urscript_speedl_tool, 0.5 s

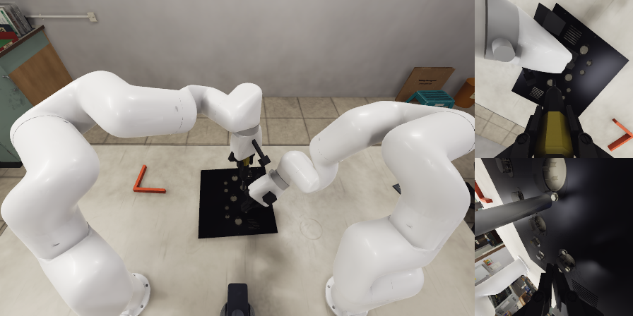R 38 761 430, -70 67 -26, 71 68 -15, 5. L 26 603 518, 0 100 -1, -81 -1 -59, 33. Camera 806, 0 75 66, 100 0 0

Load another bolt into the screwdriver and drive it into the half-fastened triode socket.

speedl(in_tool([-0.012, 0.047, -0.123, -0.11, -0.02, -0.33]), a=5) # right
rq_move(231) # right
speedl(in_tool([0.034, -0.021, -0.054, 0.00, 0.00, -0.05]), a=5) # left
rq_move(255) # left
